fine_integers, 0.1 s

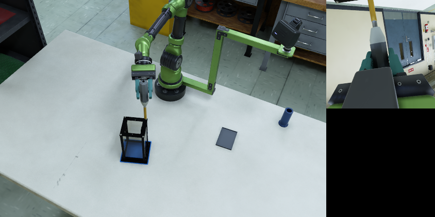R 388 70 363, 78 46 -42, -50 87 0, 37. Camera 1149 536 1326, -58 -29 -76, -46 89 1
38807,7003,36310,-5215,19547,3388,3672

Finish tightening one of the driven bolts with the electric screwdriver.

37741,6535,35612,-5229,19565,3387,2672
